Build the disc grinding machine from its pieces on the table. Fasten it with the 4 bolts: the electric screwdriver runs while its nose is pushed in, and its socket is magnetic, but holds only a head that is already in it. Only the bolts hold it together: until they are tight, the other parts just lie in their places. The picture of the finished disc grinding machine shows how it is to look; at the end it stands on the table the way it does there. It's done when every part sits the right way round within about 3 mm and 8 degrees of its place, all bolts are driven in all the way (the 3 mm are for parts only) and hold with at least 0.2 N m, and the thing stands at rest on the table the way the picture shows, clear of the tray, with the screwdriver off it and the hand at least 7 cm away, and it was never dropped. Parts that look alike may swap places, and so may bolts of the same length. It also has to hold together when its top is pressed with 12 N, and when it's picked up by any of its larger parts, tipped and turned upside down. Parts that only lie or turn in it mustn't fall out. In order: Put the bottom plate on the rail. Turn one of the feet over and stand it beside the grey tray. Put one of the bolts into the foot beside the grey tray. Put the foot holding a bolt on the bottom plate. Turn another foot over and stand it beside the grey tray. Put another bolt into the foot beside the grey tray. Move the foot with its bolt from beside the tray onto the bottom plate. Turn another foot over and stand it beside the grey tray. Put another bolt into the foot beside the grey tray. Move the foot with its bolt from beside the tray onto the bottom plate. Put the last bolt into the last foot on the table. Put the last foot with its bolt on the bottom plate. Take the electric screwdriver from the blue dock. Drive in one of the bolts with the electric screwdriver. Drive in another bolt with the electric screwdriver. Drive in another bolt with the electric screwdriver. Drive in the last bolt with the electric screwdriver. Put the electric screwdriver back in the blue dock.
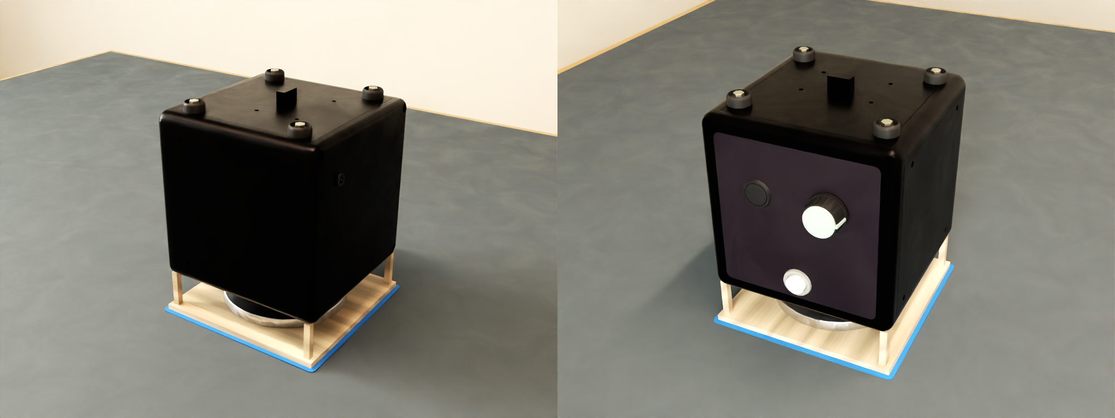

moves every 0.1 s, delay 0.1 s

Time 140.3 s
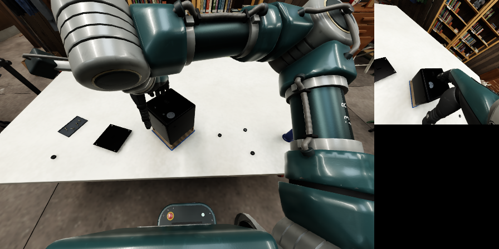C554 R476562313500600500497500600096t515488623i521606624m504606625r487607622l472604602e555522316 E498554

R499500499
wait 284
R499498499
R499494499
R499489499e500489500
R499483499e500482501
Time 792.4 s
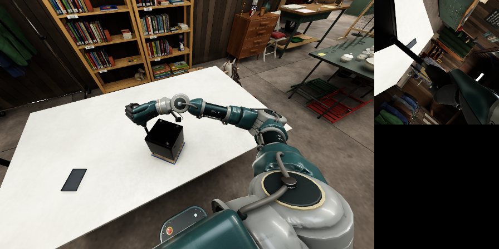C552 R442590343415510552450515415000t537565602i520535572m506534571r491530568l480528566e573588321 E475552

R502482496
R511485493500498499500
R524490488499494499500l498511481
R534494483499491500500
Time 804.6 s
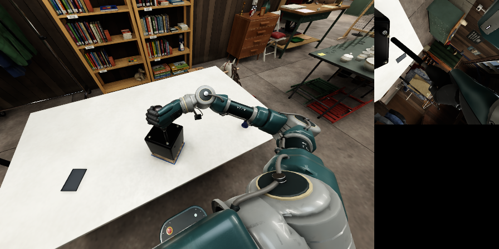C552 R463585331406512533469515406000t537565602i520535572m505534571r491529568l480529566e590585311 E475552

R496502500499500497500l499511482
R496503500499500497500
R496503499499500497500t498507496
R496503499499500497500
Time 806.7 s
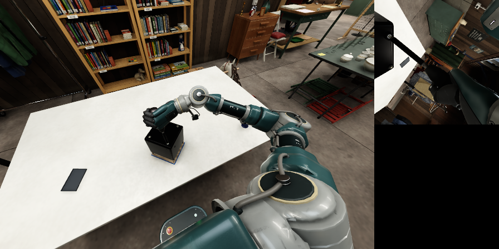C552 R459590333408521532470513406000t536566601i519535572m505534571r491530568l480528566e585585314 E475552

R499503499
R498503499
Rt497507497l499511481
R498502499r498513482
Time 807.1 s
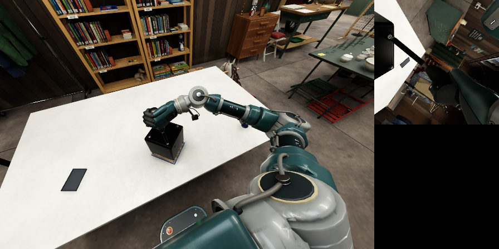C552 R459591333408521532470513405000t536566601i519535572m505534571r491529568l480528566e585585315 E475552

R498502500
hold
R498502499i502507482
R499503499
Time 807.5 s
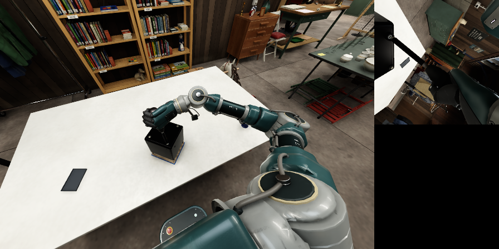C552 R459591333408522532470512406000t536565602i519535572m505534571r491529568l480528566e585586315 E475552

hold
Rl498510481
hold
hold
hold
R499503499t498507495
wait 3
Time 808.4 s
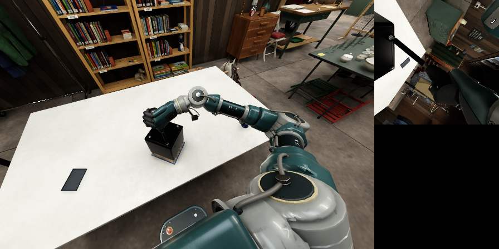C552 R459591333408522532470512406000t537565602i520535572m505534571r491529568l480528566e585586315 E475552

R501502497503500503500
R503501496503500505500
R505501495504499506500
R505502495504499505500l499511481
R505502495504500505500
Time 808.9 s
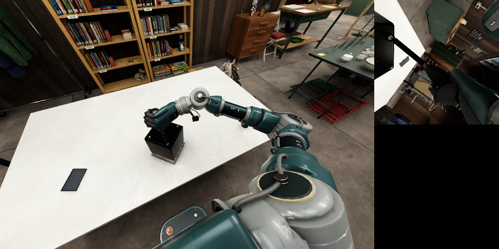C552 R460591332407518533469513406000t537565602i520535572m505534571r491529568l480528566e587586313 E475552

R505503495504500505500
R504503496503500505500
R503504497503500504500
R501504498t497506496
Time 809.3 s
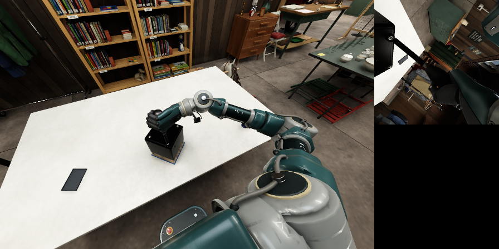C552 R462590331407513534468514406000t537565602i520535572m505534571r491529568l480528566e589587311 E475552

R500504498
R499503498
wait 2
Rt497506497l498511482
R499503499
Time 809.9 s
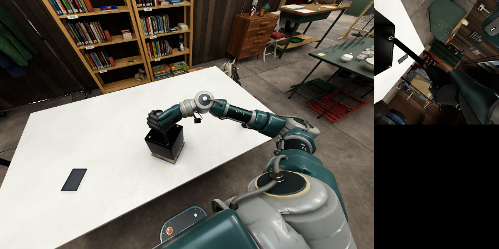C552 R463590331407511534468515407000t537565601i520535572m505534571r491529568l480528566e590587310 E475552

hold
hold
hold
hold
Ri501508483
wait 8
Rt497506497
hold
hold
hold
hold
hold
Ri502507483
hold
hold
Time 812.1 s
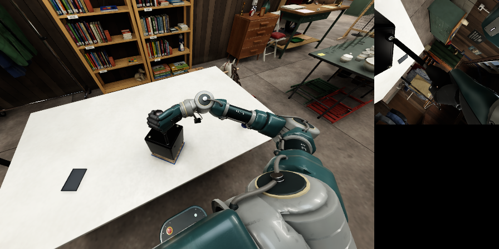C552 R463590331407511534468515407000t536565602i519535572m505534571r491529568l480528566e590587310 E475552

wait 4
Rt497507496
Rr499513482
R497503500501499500500
R493504502499499498500
R489506505497499495500
R487506506497500494500
R488504503499500495500
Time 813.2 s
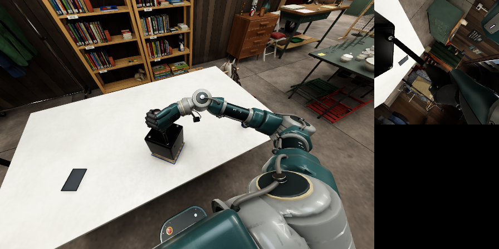C552 R461591332407517533469513406000t536565602i520535572m505534571r491529568l480528566e587586313 E475552

R492502496504499498500
R496501488508499500500t498507495
R498501484510499501500
R500501484510499503500
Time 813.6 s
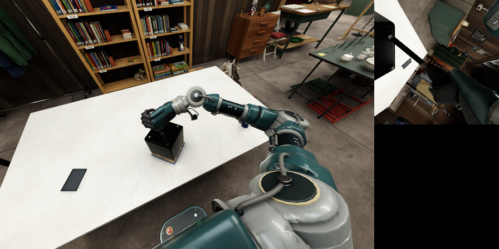C552 R458591331408523533470517406000t536565602i520535572m505534571r491530568l480528566e584584316 E475552

R504501487508499506500
R508500489506500508500
R510501490505500509500
R511502492503500509500r498513482
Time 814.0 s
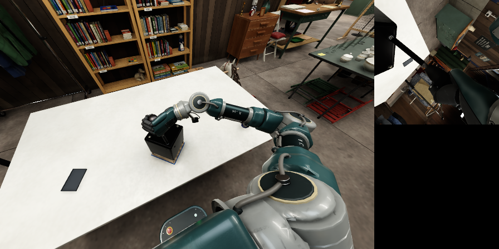C552 R460591327407514534470527408000t537565601i520535572m505534571r491530568l480529566e588584313 E475552

R512502496499500509500
R512502500497500509500
R513503503495500509500
R512503506494500508500t497506497
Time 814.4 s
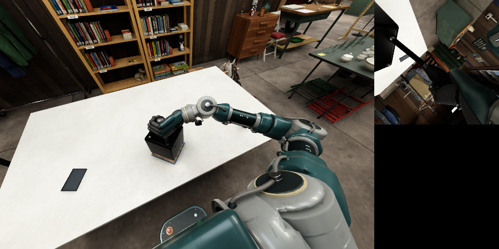C552 R465589326406503534468525409000t537565601i520535572m505534571r491529568l480528566e594586307 E475552

R508504509492500505500
R504505511491500503500
R502505512491500501500
R499505512491500499500
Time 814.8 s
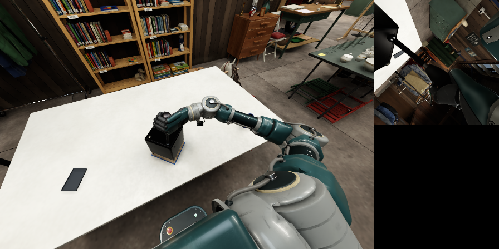C552 R468589330406499533467513407000t537565602i520535572m505534571r491529568l480528566e594589304 E475552

R494505510493500497500
R491505508495500494500
R488505507496499492500l499511481
R487505504497499492500
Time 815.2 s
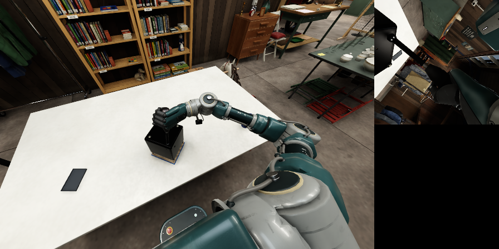C552 R466590335406506533467504406000t537565602i520535572m505534571r491529568l480528566e591590307 E475552

R488503499501499493500
R489503493505499494500
R489503490507500494500
R491502488508500496500l498510481
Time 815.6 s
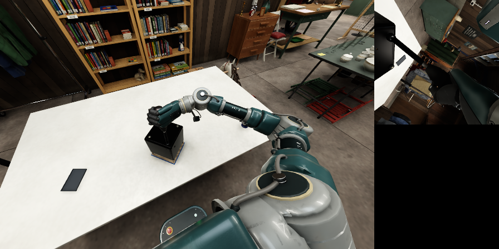C552 R461591335407517532469506405000t537565602i520535572m505534571r491529568l480528566e587587312 E475552

R497501486509500500500
R502500486509499504500
R507500489506499507500
R508502495502500507500
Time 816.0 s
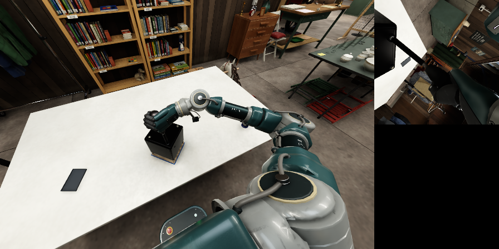C552 R460591330407516533470518407000t537565602i520535572m505534571r491529568l480528566e588584313 E475552

R505503500499501505500
R502503502497500503500
R500503501
Ri501507483
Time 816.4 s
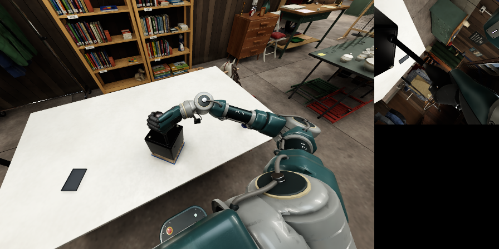C552 R463591331406511534468516407000t537565602i520535572m505534571r491529568l480528566e590586310 E475552

hold
hold
Rl499511482e501508495
hold
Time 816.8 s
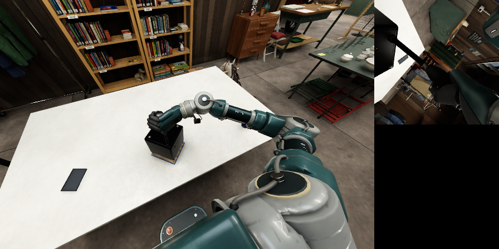C552 R463591331406511533469516406000t536565602i520535572m505534571r491529568l480528566e590586310 E475552

hold
hold
R500503498
hold
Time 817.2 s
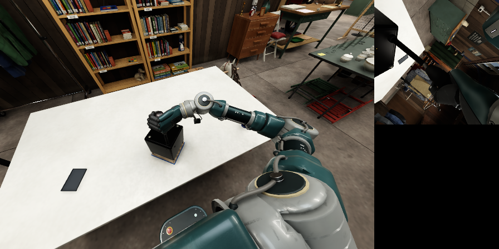C552 R463591331406511533469516406000t536565602i519535572m505534571r491529568l480528566e590587309 E475552

R499503498
hold
R499503499l498511482
hold
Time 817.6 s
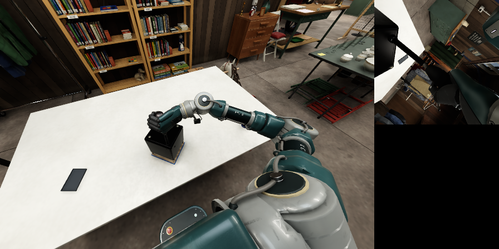C552 R463591331406511533469516406000t536565602i519535572m505534571r491529568l480528566e590588309 E475552

R500503498m500510483
R500503498
hold
R499503498
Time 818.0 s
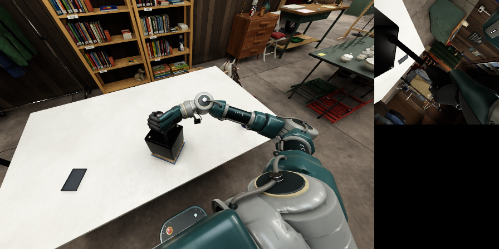C552 R463591331406511533469516406000t536565602i519535572m506534571r491529568l480528566e590588309 E475552

hold
R499503498
hold
hold
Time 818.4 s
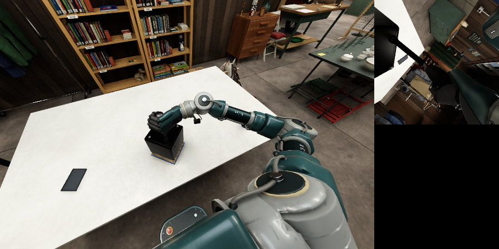C552 R463591331406511533469515406000t536565602i519535572m505534571r491529567l480528566e589588309 E475552

Rr498513484
R500504499t497507496
hold
R499503498i502507482
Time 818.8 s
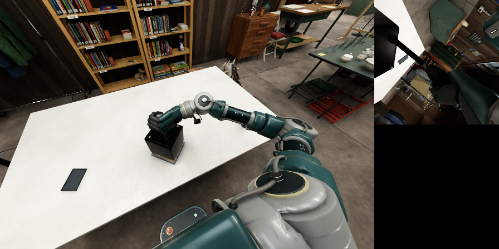C552 R463592331406511533469515406000t536565602i519535572m505534571r491529567l480528566e590588309 E475552

hold
hold
R500503498
hold
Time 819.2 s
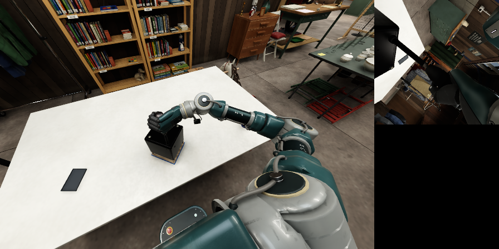C552 R462592331406511533469515406000t536565602i520535572m505534571r491529567l480528566e589588309 E475552

Rr499514485
hold
hold
hold
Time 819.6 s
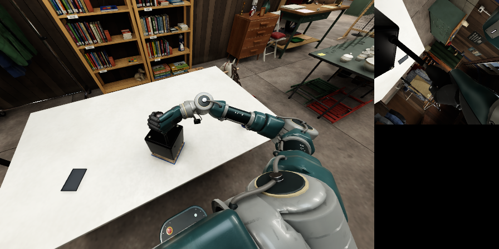C552 R463592331406511533469516406000t536565602i520535572m505534571r491529567l480528566e590588309 E475552

hold
hold
Rt498507496
hold
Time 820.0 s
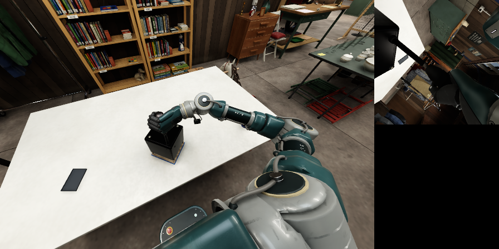C552 R463592331406511533469516406000t536565602i520535572m505534571r492529567l480528566e590588309 E475552

hold
Rr498514485
hold
hold
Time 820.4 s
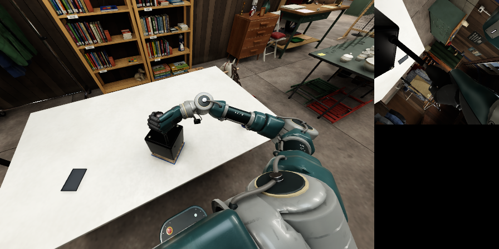C552 R463592331406511533469516406000t536565602i520535572m505534571r491529567l480528566e590588309 E475552

hold
Rt498507495
Rr498513484
hold
